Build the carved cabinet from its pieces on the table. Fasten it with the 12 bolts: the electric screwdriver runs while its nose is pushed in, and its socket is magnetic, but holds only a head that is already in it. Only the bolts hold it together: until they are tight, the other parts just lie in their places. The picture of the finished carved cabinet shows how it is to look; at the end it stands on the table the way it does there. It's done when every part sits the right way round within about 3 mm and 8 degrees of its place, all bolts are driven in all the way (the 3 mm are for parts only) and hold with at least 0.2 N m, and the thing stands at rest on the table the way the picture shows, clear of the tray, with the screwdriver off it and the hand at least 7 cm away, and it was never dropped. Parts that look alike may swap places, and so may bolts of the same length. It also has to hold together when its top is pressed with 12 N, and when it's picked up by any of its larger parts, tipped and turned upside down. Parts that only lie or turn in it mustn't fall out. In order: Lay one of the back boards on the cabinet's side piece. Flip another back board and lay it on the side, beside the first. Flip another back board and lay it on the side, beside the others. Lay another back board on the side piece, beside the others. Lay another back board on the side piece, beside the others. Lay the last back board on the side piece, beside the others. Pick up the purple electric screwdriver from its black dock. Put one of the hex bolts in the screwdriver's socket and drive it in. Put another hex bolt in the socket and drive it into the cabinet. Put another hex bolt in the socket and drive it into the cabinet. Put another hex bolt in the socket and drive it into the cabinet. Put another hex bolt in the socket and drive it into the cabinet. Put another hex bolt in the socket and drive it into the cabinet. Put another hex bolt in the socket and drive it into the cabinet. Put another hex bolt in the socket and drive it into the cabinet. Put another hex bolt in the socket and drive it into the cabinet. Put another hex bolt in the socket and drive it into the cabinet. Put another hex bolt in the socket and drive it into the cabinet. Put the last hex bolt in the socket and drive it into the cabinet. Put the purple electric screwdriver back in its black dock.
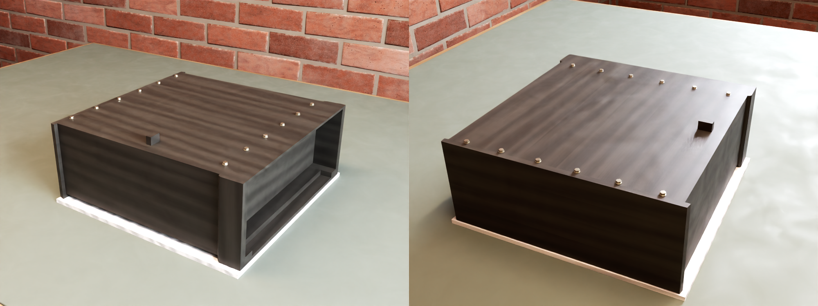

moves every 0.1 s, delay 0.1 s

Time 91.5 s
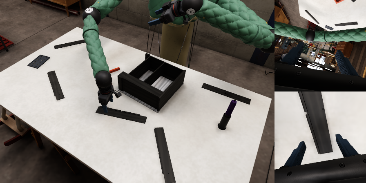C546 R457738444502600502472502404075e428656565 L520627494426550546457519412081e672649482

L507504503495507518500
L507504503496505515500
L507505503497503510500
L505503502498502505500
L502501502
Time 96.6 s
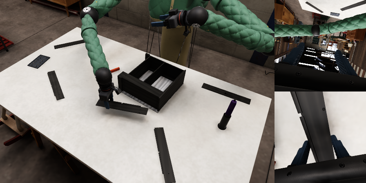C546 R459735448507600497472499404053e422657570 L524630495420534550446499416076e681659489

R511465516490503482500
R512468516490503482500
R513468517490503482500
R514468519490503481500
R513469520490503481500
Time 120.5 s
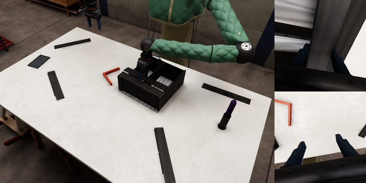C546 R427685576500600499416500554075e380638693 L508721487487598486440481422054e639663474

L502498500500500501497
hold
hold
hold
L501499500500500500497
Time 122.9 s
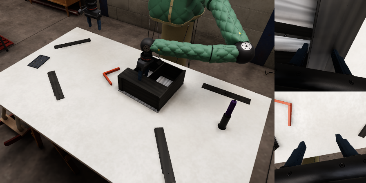C546 R427685576500600499416500554075e380638693 L508721487487598486440481422059e639663474

L502493501
L501493500
hold
hold
hold
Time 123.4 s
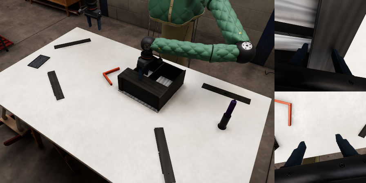C546 R427684576500600499416500554075e380638693 L509719487487598486440481422064e640662473

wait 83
R499499503 L501496501500500501500
R493501510500501500500 L501489501501499503500
R486504519500503500500 L501482502503498505504
R479511529500506500500 L500477503507497509500
R474518535500508500500 L499475504510496513500
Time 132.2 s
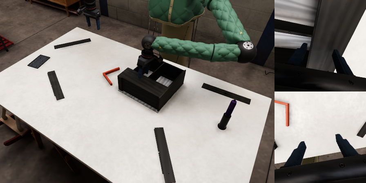C546 R424686580500600499417501556075e381637699 L508715488484598488442481421065e641661474

R472523536499510500500 L499476504511495515500e524499507
R472524536499511500500 L500476503512494515500
R473524538500511500500 L500475503513495515500
R473525540500511501500 L500476504513495515500
R473525541500511501500 L501474504513495514505
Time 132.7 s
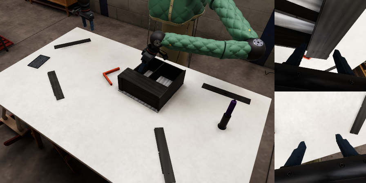C546 R410697598501600499428501569075e389630723 L508703490461592504453484413068e654660477

R474524540500510500500 L501475505514496514503
R474526537500510500500 L502476505514496513500
R473529536499511500500e513491522 L502476505515496513500
R474532536499511500500 L501474505515496513500
R474534537500511500500 L501473506515497513503e514504507
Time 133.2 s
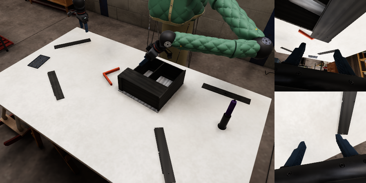C546 R397710616500600498440501580075e398621740 L508692492442579519462495408071e666662482

R476534535500511500500 L502472506515497513500
R478535533500511500500 L502473506516498512500
R480533529500510500500 L503472506516498512500
R484530524500507500500 L503472506516499512500
R489527516500505501500 L504472505516499512500
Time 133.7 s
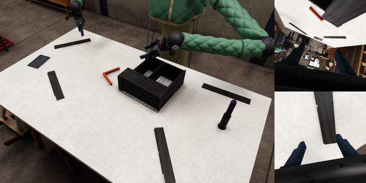C546 R383730635501600498458502591075e403617747 L508677495425556536467515407074e674664486

R494520510 L504473505517499511505
R498510503 L505472506517500511500e504513508
R500501501500500500500 L505473507517501511500
L505472507517501511497
L505473507517501511500
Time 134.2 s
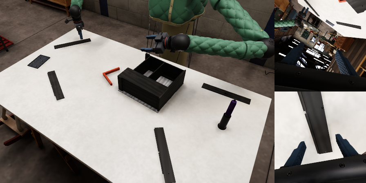C546 R379739639500600498462502593075e402617746 L509664497416528547463534414079e678669491

L506471506516502510500
L506473505514502509500
L506477504510502506500e496512503
L506483504506501504500
L504489502
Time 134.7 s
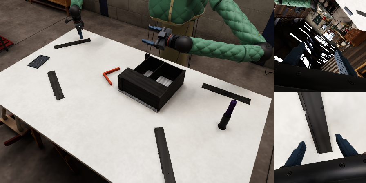C546 R379739639500600498463502593075e402617746 L512651500415503553455549425076e679678495

hold
hold
hold
hold
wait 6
R501504500500500500497
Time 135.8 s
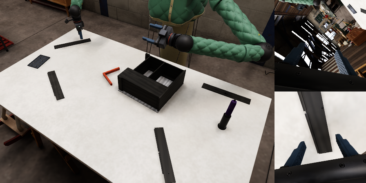C546 R379739639500600498463502593075e402617746 L512648500415500553454550427076e679678495

R501513500
R501520500500499500504
R500522500
R500519500500500501495
R500513500
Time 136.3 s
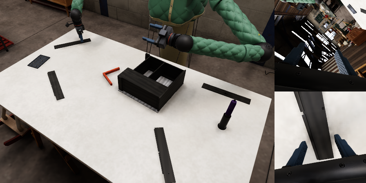C546 R379748639501600498462502592064e400620743 L512648500415500553454550427076e679678495

R501508500499500500500
R501504500
hold
R501500500
hold
R501500500
hold
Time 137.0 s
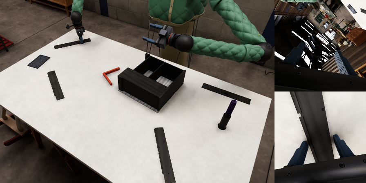C546 R379751639501600497462503592064e399622741 L512648500415500553454550427076e679678495

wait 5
R501500500500500500480
hold
hold
hold
hold
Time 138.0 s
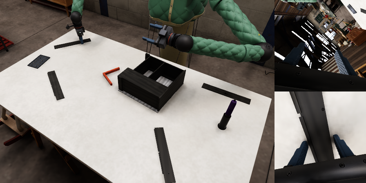C546 R379751639501600498462502593064e399622741 L512648500415500553454550427076e679678495

hold
hold
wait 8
R502496499
R503486497
R506474494
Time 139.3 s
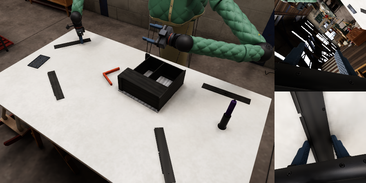C546 R379751639501600498462502592053e399622741 L512648500415500553454550427076e679678495

R512465486
R518461478499498499500
R526460470497494496500
R530463467495491493500
R531468466492488491500
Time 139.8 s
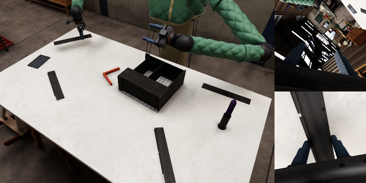C546 R384737632502600497460504592053e400620743 L513648500415500553454550427076e679678495

R530472467491487491500
R531475468490486490500
R533476467489485490500
R533477468489486491500
R532477468488486491500
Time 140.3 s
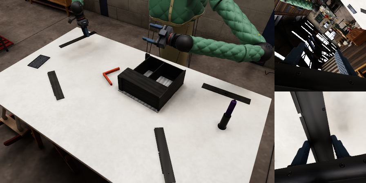C546 R401722613521596484441526577053e398622740 L512648500415500553454550427076e679678495

R532478468487486491500
R533479468487487491500
R533479470487488492500
R534478470486487493500
R534477470485487493500
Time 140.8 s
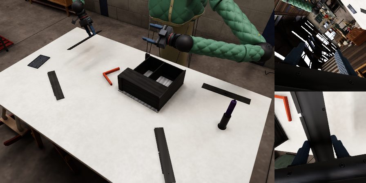C546 R417711597540587471431550553053e394626734 L512648500415500553454550427076e679678495

R534476469485488493500
R534476467484489493500e489512476
R535478467484489493500
R535480467484490494500
R537481468483490494500e488517471
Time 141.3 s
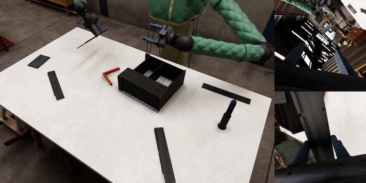C546 R434700580557572460430568522053e390631725 L512648500415500553454550427076e679677495

R537480469482491494500
R539476468481490494500
R538476467481491495500
R534481468482493495500
R535482467481493495500
